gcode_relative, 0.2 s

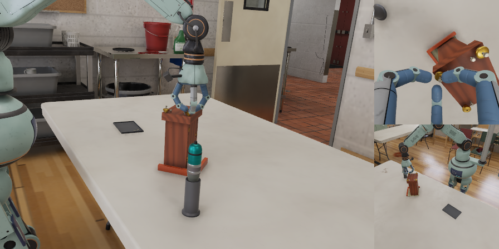R 513 -313 207, 0 1 -100, 42 91 1, 19, tips 0 -17 133, 15 9 133, -15 9 132. Base. Camera -50 -1214 494, 50 81 -29, 86 -51 6

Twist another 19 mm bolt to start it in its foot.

G91 G1 X-1.0 Y4.7 Z-1.0 A0.0 B0.0 C0.0 S19.2
